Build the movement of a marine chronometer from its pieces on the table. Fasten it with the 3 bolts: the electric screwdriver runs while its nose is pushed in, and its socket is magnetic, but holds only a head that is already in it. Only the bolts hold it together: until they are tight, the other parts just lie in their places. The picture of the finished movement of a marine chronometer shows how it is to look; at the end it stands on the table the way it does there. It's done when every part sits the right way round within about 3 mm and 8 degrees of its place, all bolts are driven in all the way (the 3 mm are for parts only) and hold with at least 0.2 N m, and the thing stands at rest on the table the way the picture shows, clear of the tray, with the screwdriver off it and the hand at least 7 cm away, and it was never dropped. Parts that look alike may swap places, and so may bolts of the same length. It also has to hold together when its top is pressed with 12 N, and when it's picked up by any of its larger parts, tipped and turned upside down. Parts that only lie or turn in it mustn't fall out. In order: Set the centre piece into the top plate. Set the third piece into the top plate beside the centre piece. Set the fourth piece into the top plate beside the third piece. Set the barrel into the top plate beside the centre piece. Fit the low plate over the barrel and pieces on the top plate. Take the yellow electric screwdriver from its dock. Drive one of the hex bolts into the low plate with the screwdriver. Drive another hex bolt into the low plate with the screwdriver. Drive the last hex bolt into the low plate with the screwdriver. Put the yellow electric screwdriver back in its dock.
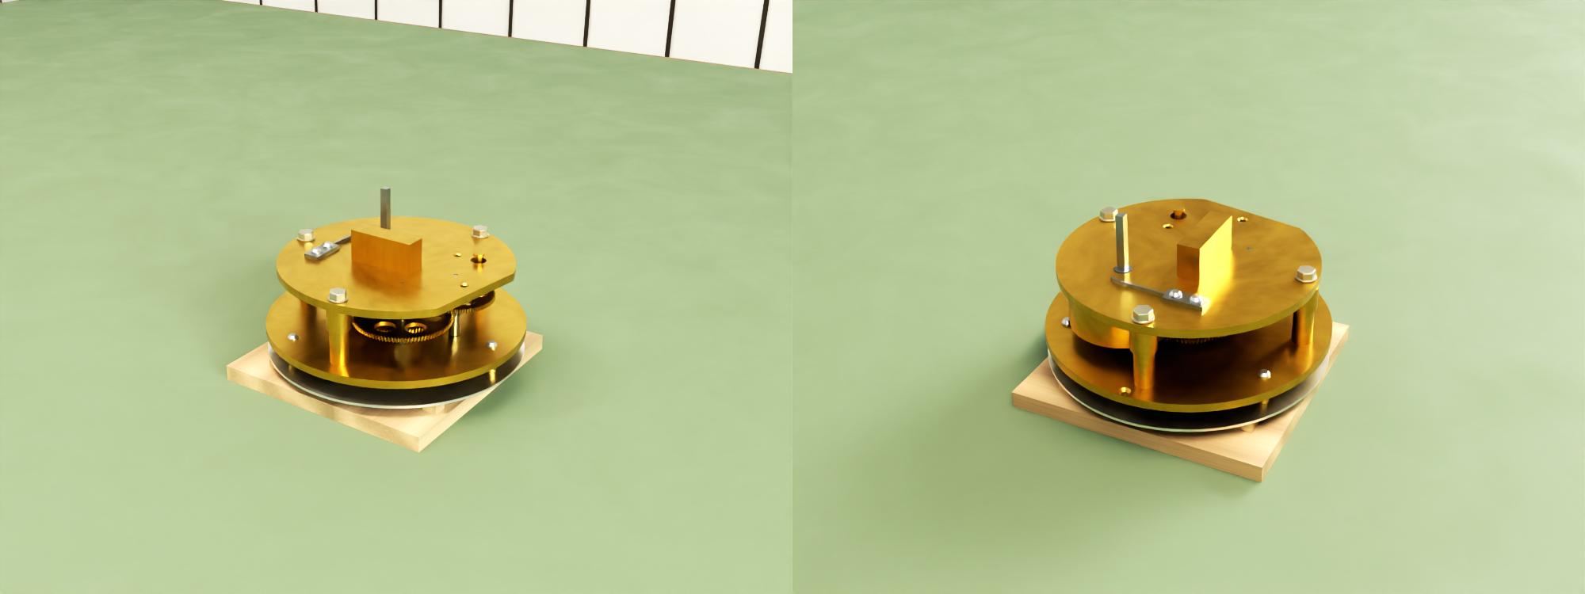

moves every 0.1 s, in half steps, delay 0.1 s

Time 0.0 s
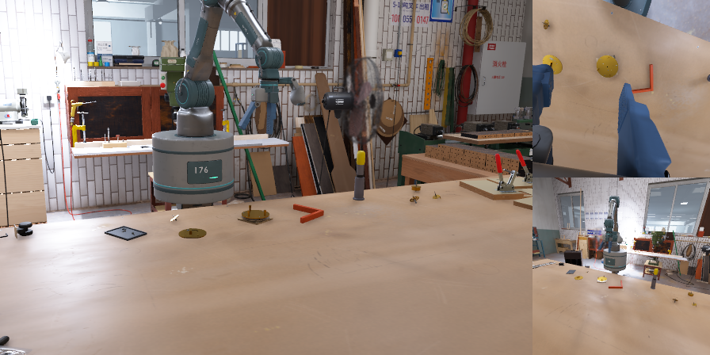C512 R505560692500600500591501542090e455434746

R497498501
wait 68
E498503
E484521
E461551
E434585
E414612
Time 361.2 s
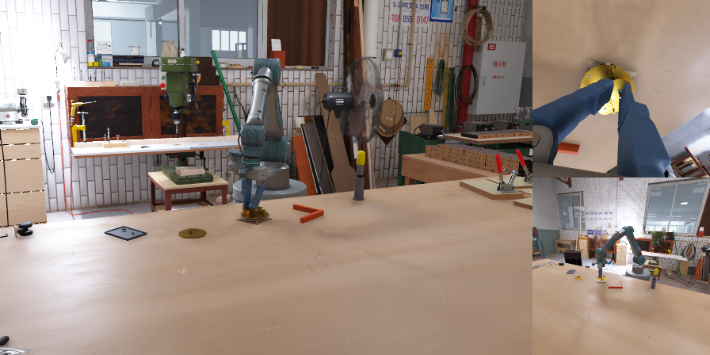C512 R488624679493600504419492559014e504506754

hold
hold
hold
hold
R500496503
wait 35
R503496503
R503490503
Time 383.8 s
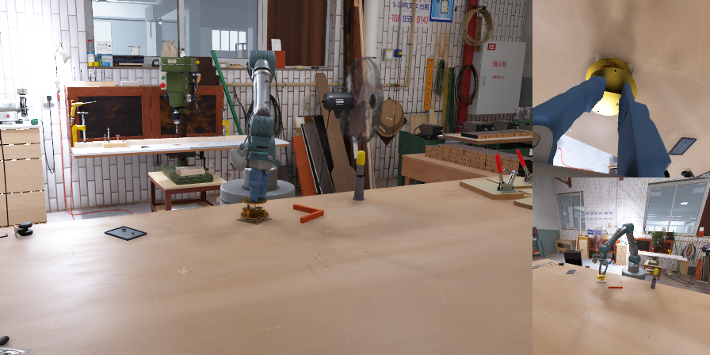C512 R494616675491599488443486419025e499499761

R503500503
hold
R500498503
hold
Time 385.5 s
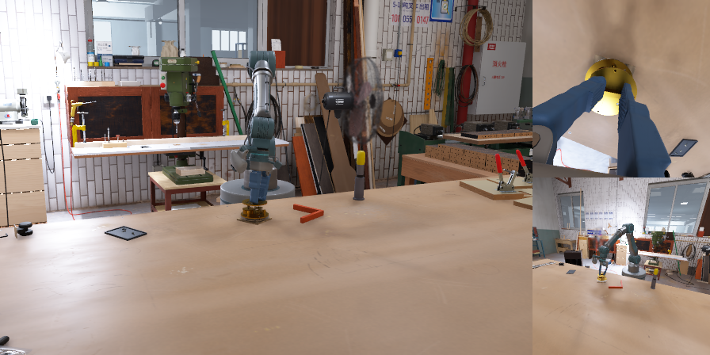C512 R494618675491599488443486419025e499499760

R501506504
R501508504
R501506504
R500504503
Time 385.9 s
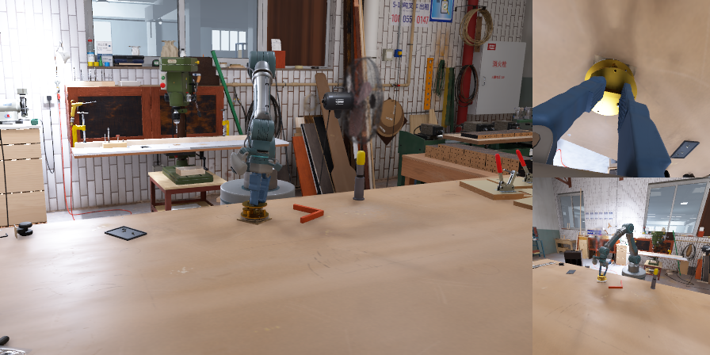C512 R494620675491599488443486419025e499500760

R500502503
R500500503
hold
R501498504
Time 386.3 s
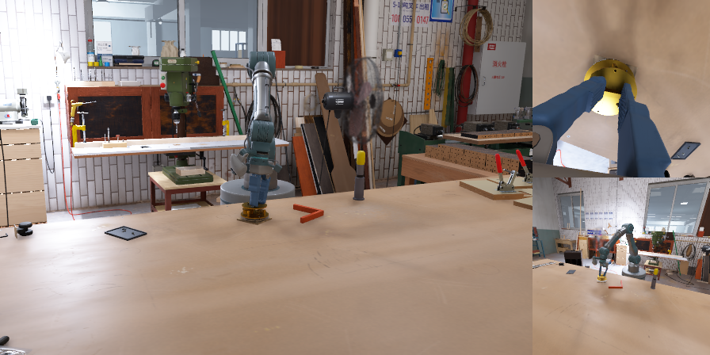C512 R494621675491599488443485419025e499500759

hold
R501498501
R501498501
R501500501
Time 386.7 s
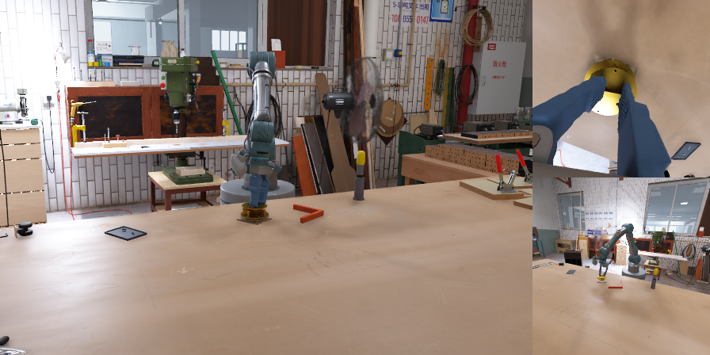C512 R494621675491599488443486419025e499500759

hold
R500498503
R500498503
R500498503
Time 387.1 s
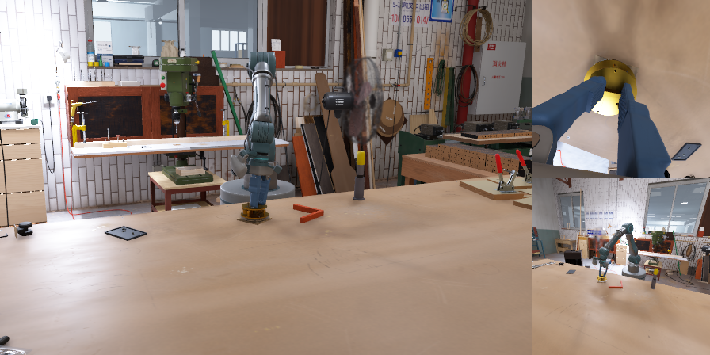C512 R494622675491599488443486419025e499500759

hold
hold
R501498501
hold
hold
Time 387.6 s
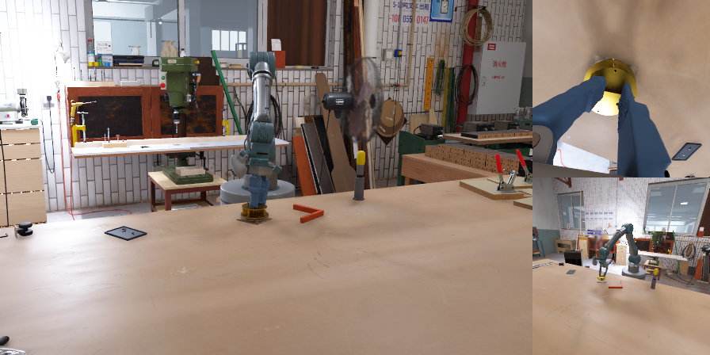C512 R494622675491599489443486419025e499500758

hold
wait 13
R501496501
R501494501
hold
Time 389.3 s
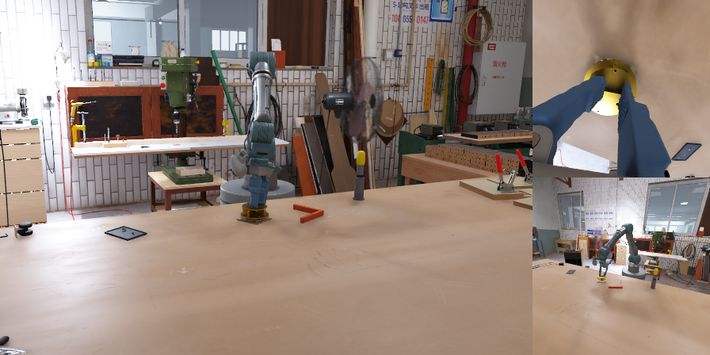C512 R494622675491599489443486419025e499500758

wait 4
R501498501
hold
hold
R500498503
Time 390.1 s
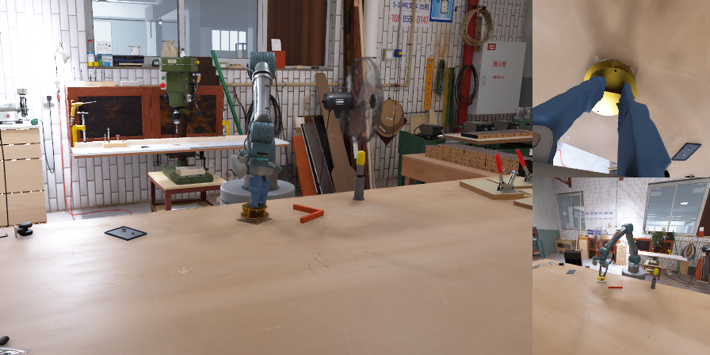C512 R494622675491599489443486419025e499500758

hold
hold
hold
R501498501
hold
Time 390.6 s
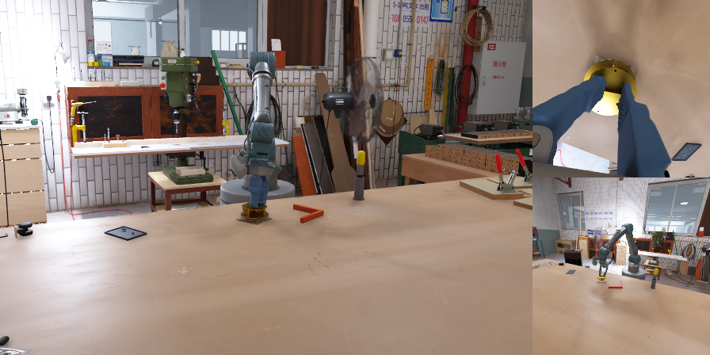C512 R494622675491599489443486419025e499500758

R501500501
hold
hold
hold
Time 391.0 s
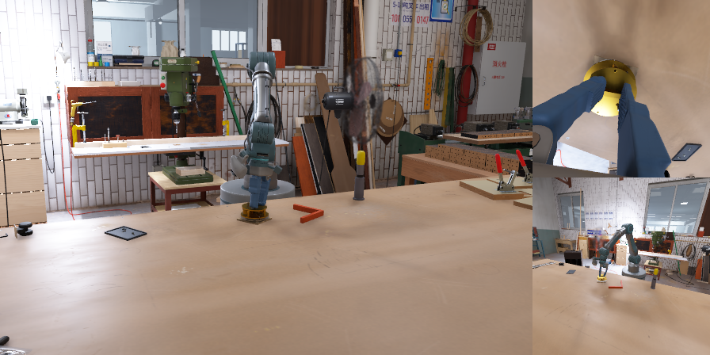C512 R494622675491599489443486419025e499501758

hold
hold
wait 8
R500496503
R500492503
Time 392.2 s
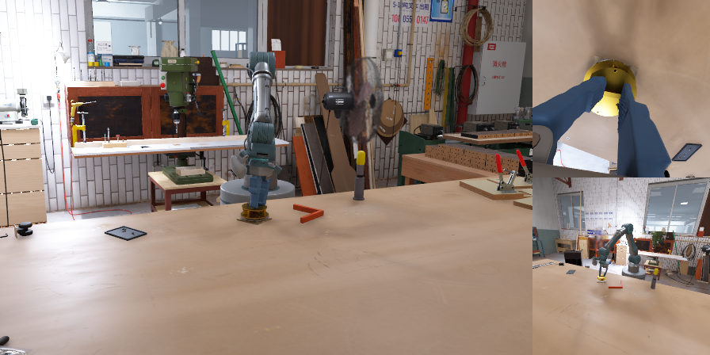C512 R494622675491599489443486419025e499500758

R501488501497500500500
R500490500495500497500
R500494500495500494500
R503496500496500496500
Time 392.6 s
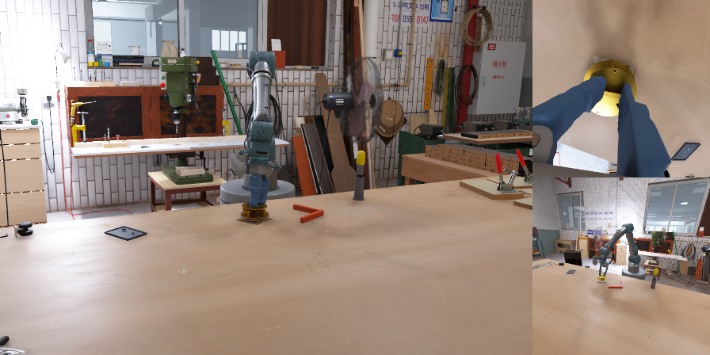C512 R494621675493599486442485420025e499500759

R504498502
hold
R500498503
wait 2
R500498503
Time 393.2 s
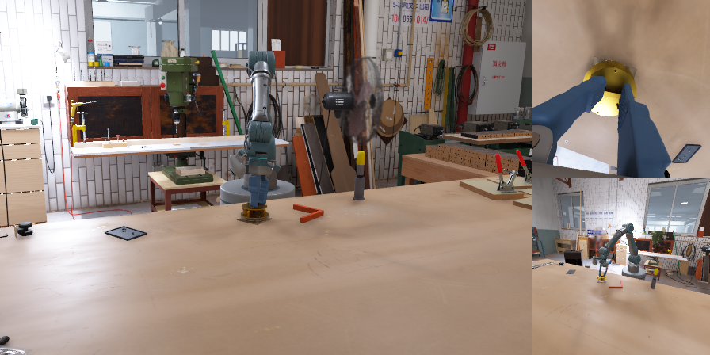C512 R494621675494599485442485420025e498500760

R498498504
hold
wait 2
R501498501
hold
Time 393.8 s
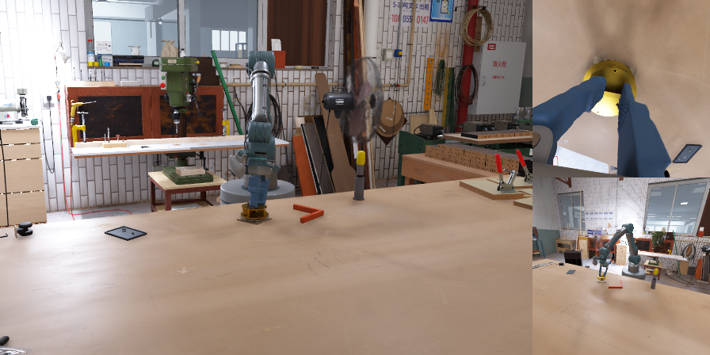C512 R494622675494599485442485420025e498500760

hold
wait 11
R503494503499500499500
R504494502497500497500
hold
